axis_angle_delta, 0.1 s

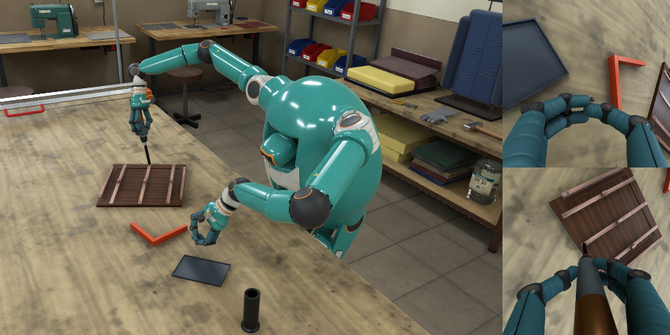R 379 -601 142, 9 37 -92, 83 49 28, 19, tips 0 -18 143, 12 17 145, -12 19 145. L 452 12 39, 44 -40 -81, 8 -88 47, 0, tips 0 5 129, 12 -4 130, -12 -4 130. Base. Camera 951 1043 890, -49 -73 -47, -84 54 5

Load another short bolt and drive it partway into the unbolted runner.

right position: -0.1 -0.1 1.0; rotation: -0.64 -0.77 -0.07 0.2; gripper: 0.4; thumb: 0.0 2.7 -1.4; index: 0.0 -2.2 -1.0; middle: 0.0 -2.2 -1.0
left position: -0.8 -1.3 0.1; rotation: -0.31 -0.27 -0.91 24.2; gripper: 0.0; thumb: 0.0 -0.3 -0.2; index: 0.0 0.3 -0.1; middle: 0.0 0.3 -0.1
base: 0.0 0.0 0.0
